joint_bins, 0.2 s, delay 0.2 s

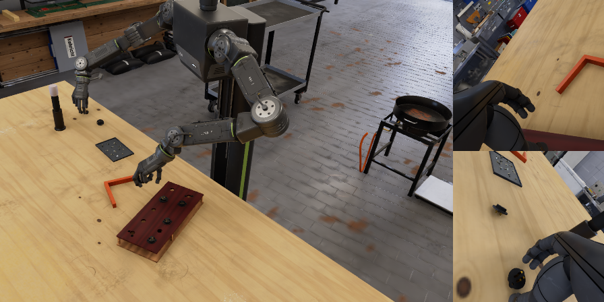R joints 19 57 -38 51 117 -59 -100, 422 -469 783, 0 2 -100, 52 85 2, 42, tips 12 12 105, 20 67 106, 5 67 105, -8 34 55, -17 33 50. L joints 18 78 -53 124 30 -40 50, 404 292 902, 0 0 -100, -97 26 0, 42, tips 12 -12 104, 20 -67 106, 5 -67 105, -8 -34 55, -17 -33 50. Torso joints 816. Base. Camera 783 1307 1787, -45 -68 -57, -86 50 8

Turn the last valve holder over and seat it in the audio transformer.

130 125 128 122 127 126 125 135 128 128 128 128 128 128 128 128 128 128 128 128 128 128 128 128 128 128 128 128 128 128 133 128 128 128 128 128 128 128 128 128 128 128 128 128 128 128 128 128 128 128
